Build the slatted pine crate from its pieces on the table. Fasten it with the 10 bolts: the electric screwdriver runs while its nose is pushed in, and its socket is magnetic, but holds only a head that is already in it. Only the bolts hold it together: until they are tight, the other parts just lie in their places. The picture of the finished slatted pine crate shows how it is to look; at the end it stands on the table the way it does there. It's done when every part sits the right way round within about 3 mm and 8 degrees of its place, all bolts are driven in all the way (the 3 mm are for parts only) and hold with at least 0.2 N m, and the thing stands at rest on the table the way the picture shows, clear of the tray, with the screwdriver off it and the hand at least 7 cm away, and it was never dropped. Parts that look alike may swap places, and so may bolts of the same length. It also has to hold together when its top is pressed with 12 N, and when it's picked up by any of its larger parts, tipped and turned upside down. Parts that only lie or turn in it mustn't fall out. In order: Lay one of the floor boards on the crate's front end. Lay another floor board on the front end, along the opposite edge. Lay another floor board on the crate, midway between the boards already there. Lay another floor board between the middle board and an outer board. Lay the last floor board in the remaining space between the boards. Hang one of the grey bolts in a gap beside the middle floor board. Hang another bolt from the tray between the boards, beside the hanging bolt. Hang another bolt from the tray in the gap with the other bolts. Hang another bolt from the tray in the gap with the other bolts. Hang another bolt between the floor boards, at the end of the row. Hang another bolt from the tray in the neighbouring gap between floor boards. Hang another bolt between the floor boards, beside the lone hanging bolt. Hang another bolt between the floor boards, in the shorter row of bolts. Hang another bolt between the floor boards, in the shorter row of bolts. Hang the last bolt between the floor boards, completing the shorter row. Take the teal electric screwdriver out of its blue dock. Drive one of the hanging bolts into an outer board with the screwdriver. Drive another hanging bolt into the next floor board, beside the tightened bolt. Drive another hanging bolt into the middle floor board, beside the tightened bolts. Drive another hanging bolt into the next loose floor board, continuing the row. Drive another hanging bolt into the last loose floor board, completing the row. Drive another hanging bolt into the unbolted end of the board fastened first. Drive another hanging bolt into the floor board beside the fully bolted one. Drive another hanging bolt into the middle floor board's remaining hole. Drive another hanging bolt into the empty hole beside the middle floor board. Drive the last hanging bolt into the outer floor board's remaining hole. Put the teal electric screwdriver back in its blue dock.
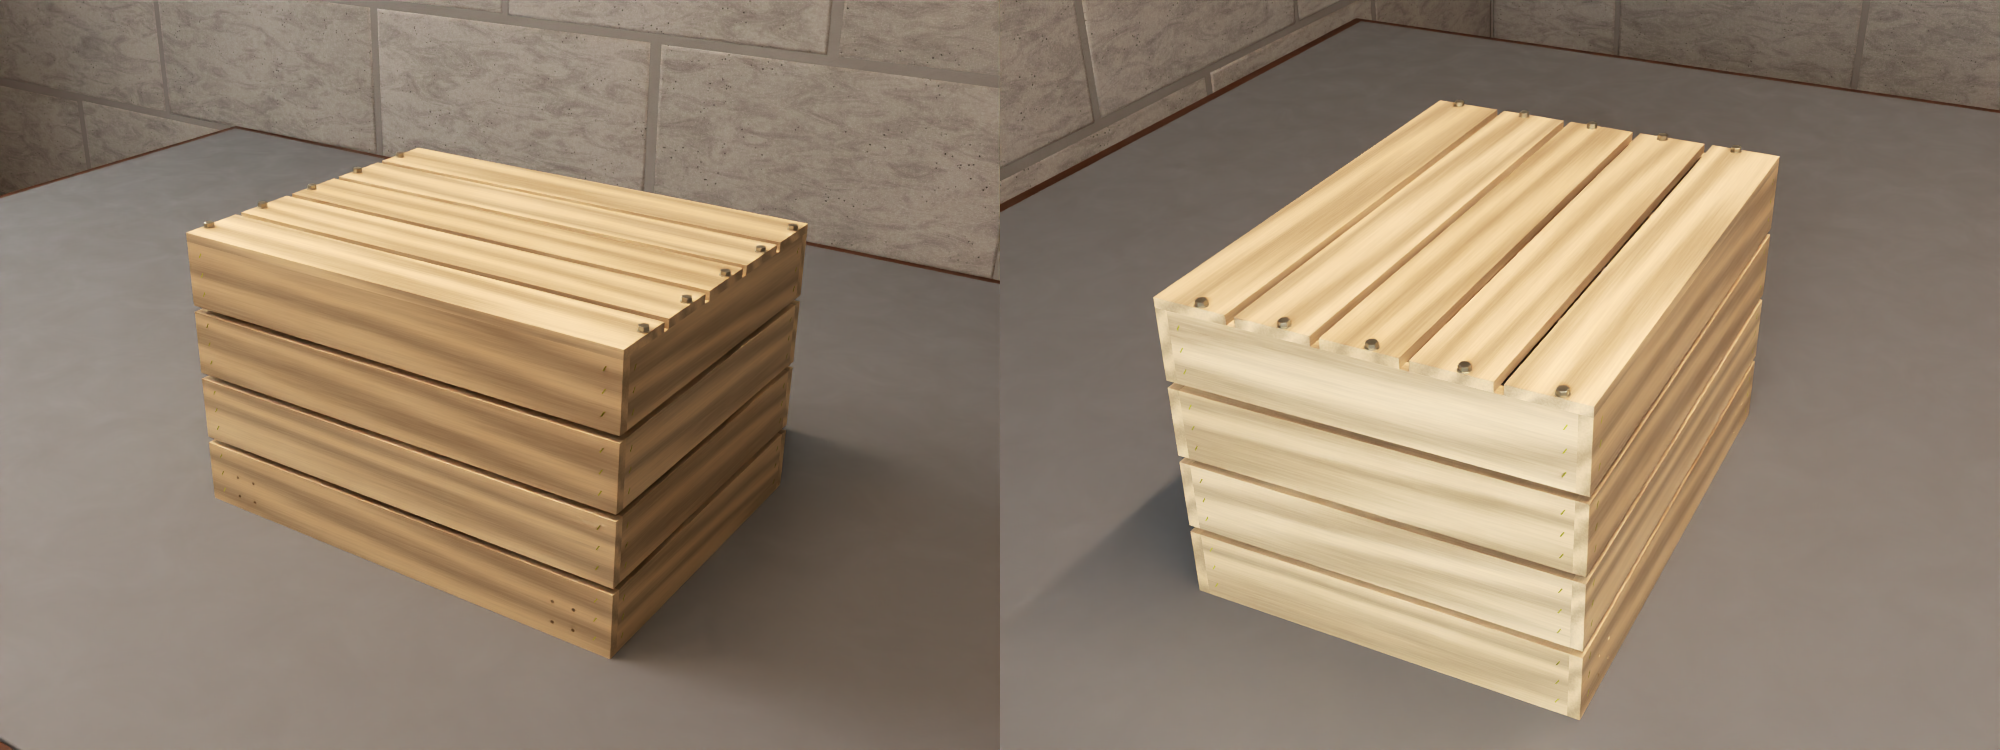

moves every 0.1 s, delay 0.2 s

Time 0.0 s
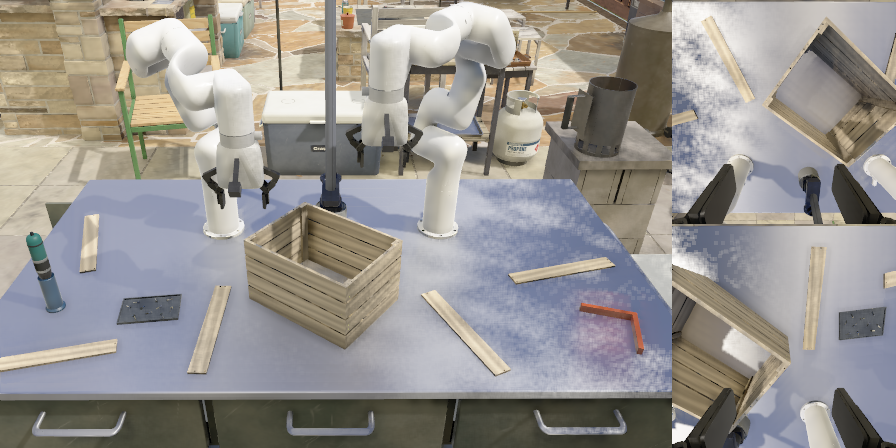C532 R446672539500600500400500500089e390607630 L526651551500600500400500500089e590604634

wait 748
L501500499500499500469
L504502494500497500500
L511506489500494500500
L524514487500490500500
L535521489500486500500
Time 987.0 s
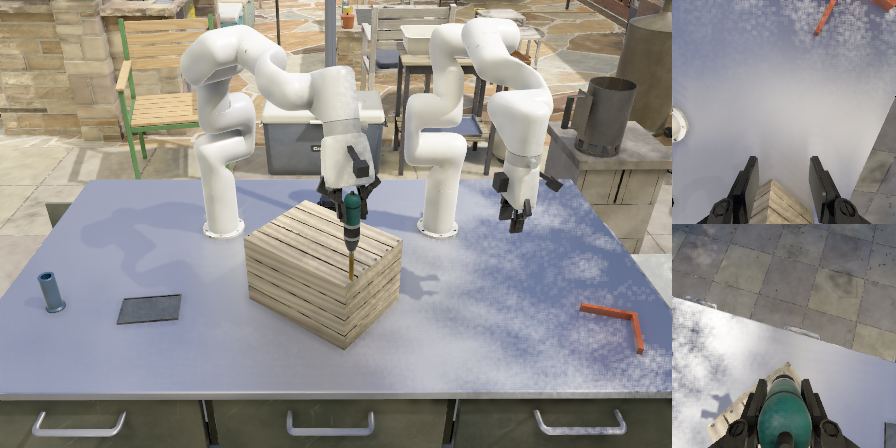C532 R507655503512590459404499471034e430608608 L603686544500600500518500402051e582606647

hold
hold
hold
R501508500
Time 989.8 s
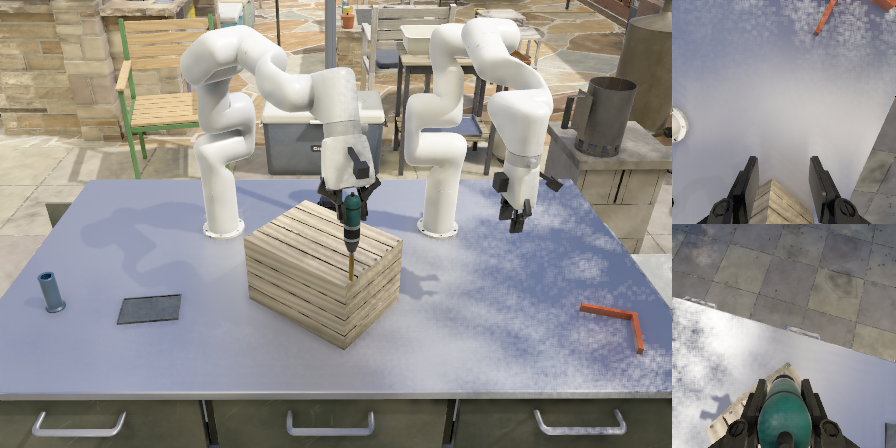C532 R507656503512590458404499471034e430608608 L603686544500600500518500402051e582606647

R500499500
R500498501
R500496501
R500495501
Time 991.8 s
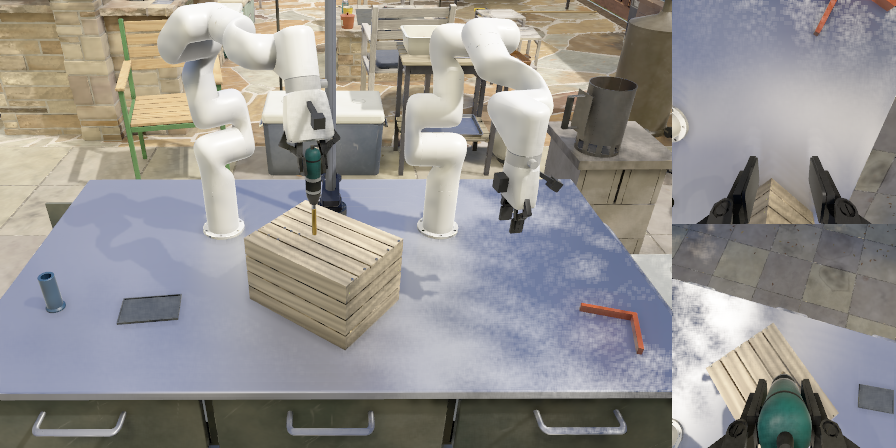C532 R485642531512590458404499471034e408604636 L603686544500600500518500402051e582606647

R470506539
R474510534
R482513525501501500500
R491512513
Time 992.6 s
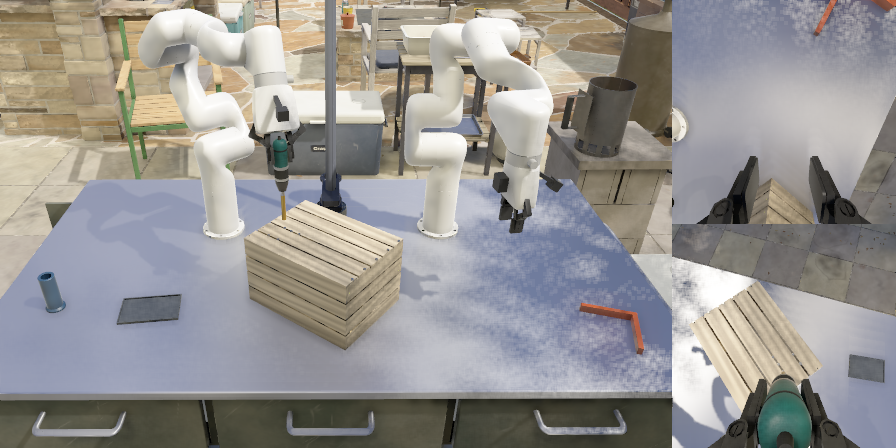C532 R467649555512590459404500472034e389614658 L603686544500600500518500402051e582606647

hold
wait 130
R499502497501500499500
R496506493504500497500
R493509491506500496500
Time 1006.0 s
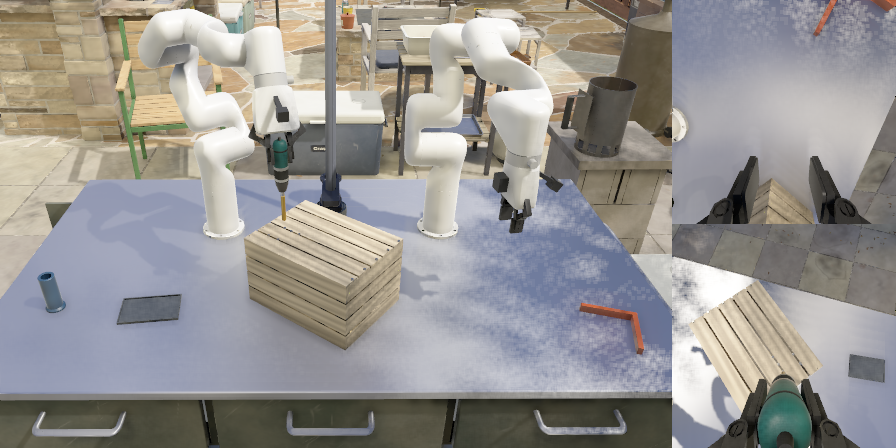C532 R467649555512590459404500472034e389614658 L603686544500600500518500402051e582606647

R492509492506500495500
R495507495504500496500
R498505497502500498500
R500503499
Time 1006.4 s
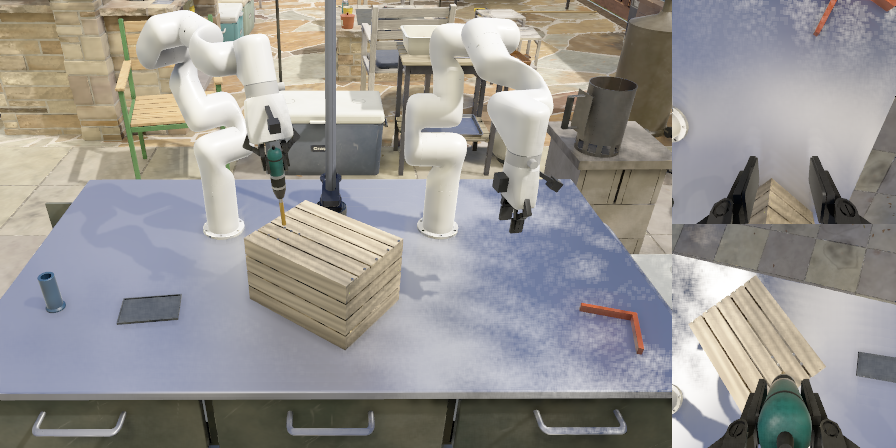C532 R464653551517593466404508472034e389613656 L603686544500600500518500402051e582606647

R500502500
R500501500
hold
R499501501
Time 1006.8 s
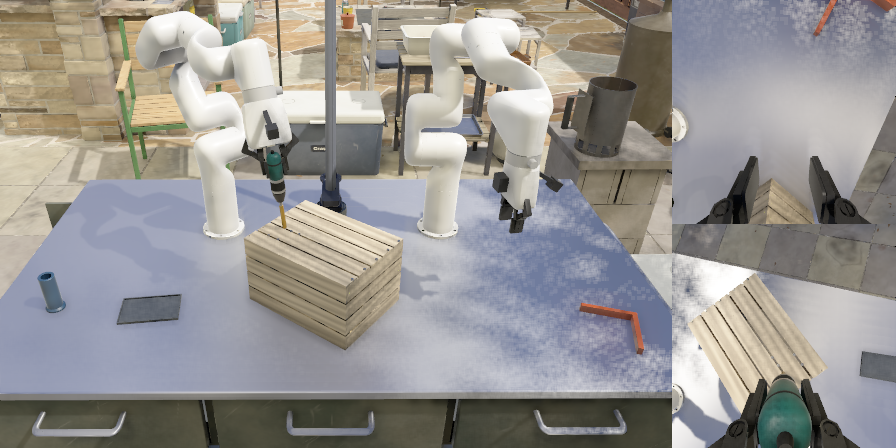C532 R464655551518593467404509472034e389613655 L603686544500600500518500402051e582606647

hold
R500500500
hold
hold
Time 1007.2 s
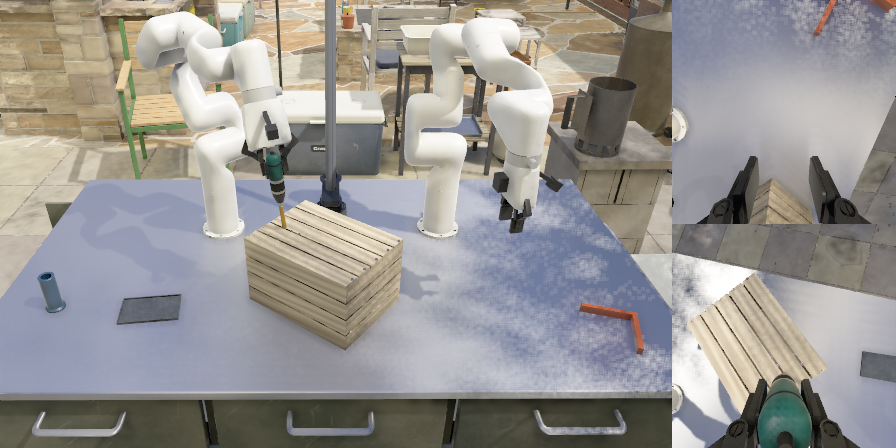C532 R464655551519593467404509472034e388613656 L603686544500600500518500402051e582606647

hold
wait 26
R500500501
R500501500501500500500
R499503499502500499500
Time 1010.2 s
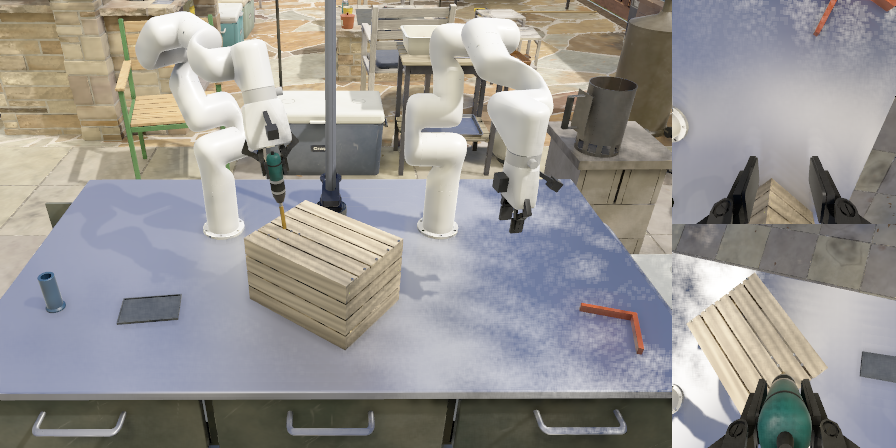C532 R464655551518593467404509472034e389613655 L603686544500600500518500402051e582606647

R498505497503500498500
R498506497503500498500
R498507497503500498500
R497506497503500497500
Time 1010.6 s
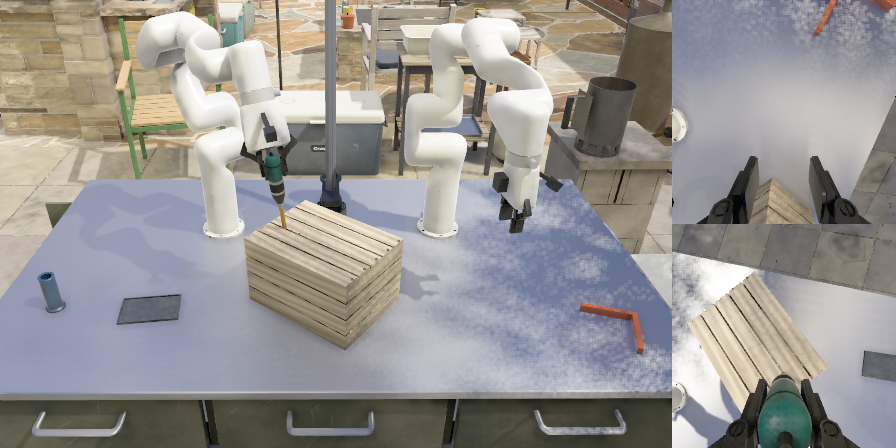C532 R463656550520593470405511472034e389612655 L603686544500600500518500402051e582606647

R496506496504500497500
R496506496505500498500
R496506496505500498500
R496506496505500498500
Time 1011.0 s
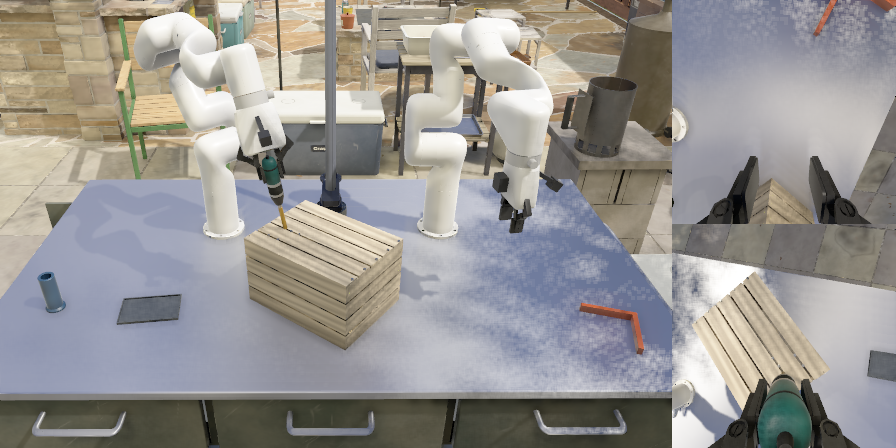C532 R462656548524593473405517473034e388612653 L603686544500600500518500402051e582606647

R497507496505500498500
R498507496505500497500
R499506498
R502503503500500501500
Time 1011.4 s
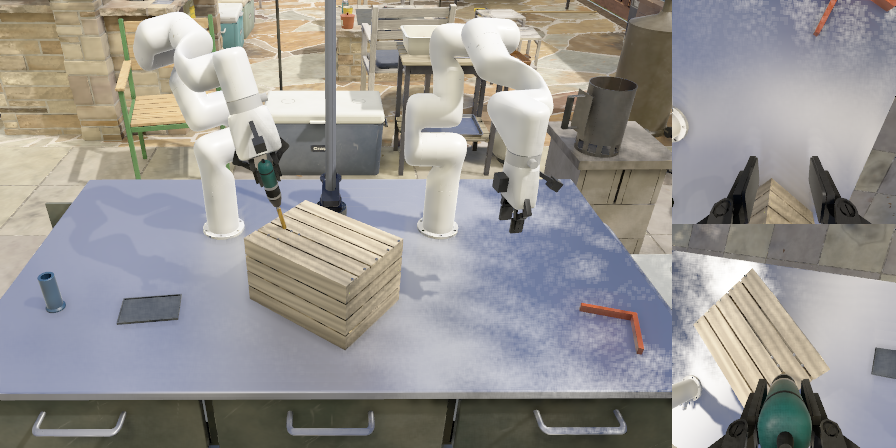C532 R460657546527594479406522474034e389611651 L603686544500600500518500402051e582606647

R506498507496500503500
R507495510494500505500
R508493512492500506500
R509490514491500507500
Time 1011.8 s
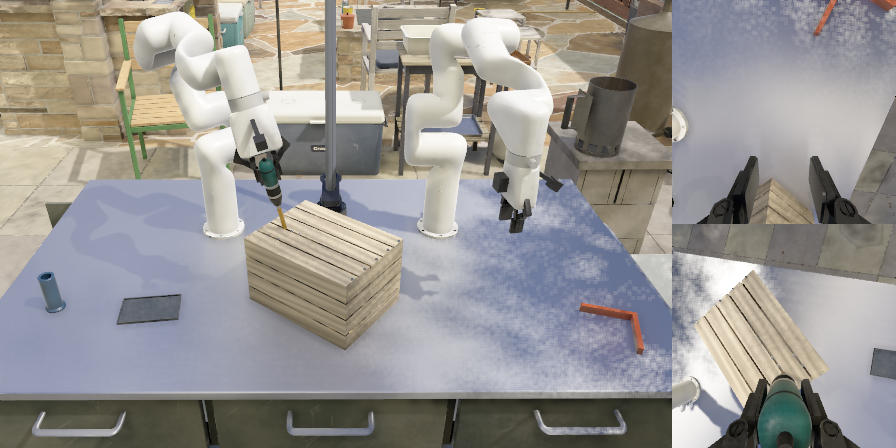C532 R461656547525594476405519473034e389611651 L603686544500600500518500402051e582606647

R510488514491500507500
R510490513492500506500
R509491511492500505500
R505489506496500503500
